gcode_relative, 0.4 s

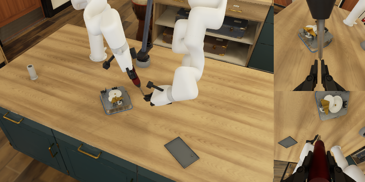R 454 136 1056, -24 22 -94, -85 -52 10, 36. L 402 211 869, -10 -81 -58, -97 -6 25, 8. Camera 1240 533 1739, -67 -31 -68, -43 90 0

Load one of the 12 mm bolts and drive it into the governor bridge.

T1 G91 G1 X8.8 Y-30.1 Z11.0 A-0.9 B-6.6 C14.0 S20.3
T2 G91 G1 X0.9 Y2.9 Z2.1 A-5.2 B-2.5 C2.5 S9.0
